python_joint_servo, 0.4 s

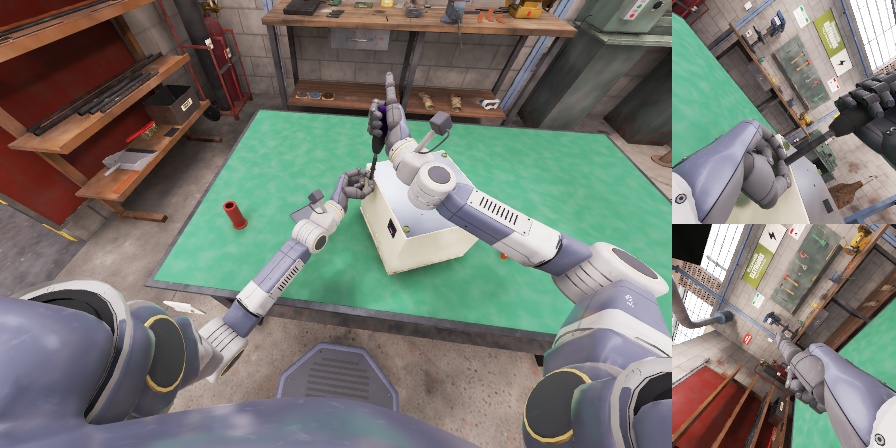R joints 37 69 -86 101 156 29 0, 594 23 1130, 35 93 12, 93 -36 7, 0, tips 65 95 80, 22 34 64, 6 31 59, -11 27 52, -28 41 71. L joints 30 15 -59 91 20 -4 86, 567 -38 952, 38 -92 10, -93 -38 1, 0, tips 16 -41 105, 19 -53 108, 7 -44 65, -10 -42 58, -21 -41 53. Torso joints 527. Base. Camera 105 9 1377, 57 7 -82, 13 -99 0
right.servo_j([0.652, 1.197, -1.501, 1.761, 2.726, 0.509, 0.002])
right.gripper.move(0.000)
right.move_thumb(0.065, 0.095, 0.080)
right.move_index(0.022, 0.034, 0.064)
right.move_middle(0.006, 0.031, 0.059)
right.move_ring(-0.011, 0.027, 0.052)
right.move_little(-0.028, 0.041, 0.071)
left.servo_j([0.518, 0.261, -1.024, 1.583, 0.354, -0.066, 1.505])
left.gripper.move(0.000)
left.move_thumb(0.016, -0.041, 0.105)
left.move_index(0.019, -0.053, 0.108)
left.move_middle(0.007, -0.044, 0.065)
left.move_ring(-0.010, -0.042, 0.058)
left.move_little(-0.021, -0.041, 0.053)
torso.move(0.527)
base.move(0.000, 0.000, 0.000)

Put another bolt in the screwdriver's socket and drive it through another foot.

right.servo_j([0.649, 1.193, -1.498, 1.753, 2.720, 0.503, 0.004])
right.move_thumb(0.065, 0.096, 0.079)
right.move_index(0.022, 0.034, 0.062)
right.move_middle(0.006, 0.033, 0.058)
right.move_ring(-0.011, 0.029, 0.051)
right.move_little(-0.028, 0.041, 0.070)
left.servo_j([0.509, 0.262, -1.015, 1.583, 0.352, -0.068, 1.506])
left.move_thumb(0.018, -0.044, 0.104)
left.move_index(0.020, -0.050, 0.106)
